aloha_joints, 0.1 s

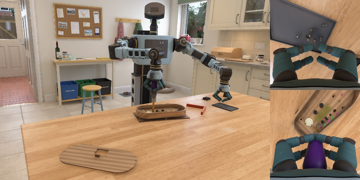R joints 81 35 -80 73 82 -94 -3, 562 -210 918, -4 0 -100, 76 64 -3, 1, tips 19 -9 107, 19 9 107, -19 11 107, -19 -11 107. L joints 28 60 -38 92 64 -83 54, 458 381 779, 1 -2 -100, -82 -57 0, 7, tips 19 12 109, 19 -12 109, -19 -12 109, -19 12 109. Torso joints 681. Base. Camera 1621 -702 1228, -91 32 -25, 33 94 2
[0.481, 1.045, -0.670, 1.600, 1.120, -1.445, 0.945, 0.06, 0.019, 0.012, 0.109, 0.019, -0.012, 0.109, -0.019, -0.012, 0.109, -0.019, 0.012, 0.109, 1.406, 0.609, -1.399, 1.268, 1.439, -1.638, -0.054, 0.01, 0.019, -0.009, 0.107, 0.019, 0.009, 0.107, -0.019, 0.011, 0.107, -0.019, -0.011, 0.107, 0.681, 0.000, 0.000, 0.000]

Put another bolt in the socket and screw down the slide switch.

[0.480, 1.046, -0.670, 1.600, 1.120, -1.444, 0.945, 0.07, 0.019, 0.012, 0.109, 0.019, -0.012, 0.109, -0.019, -0.012, 0.109, -0.019, 0.012, 0.109, 1.409, 0.579, -1.400, 1.227, 1.434, -1.636, -0.066, 0.00, 0.019, -0.001, 0.101, 0.020, -0.001, 0.099, -0.018, -0.002, 0.097, -0.018, 0.002, 0.096, 0.681, 0.000, 0.000, 0.000]
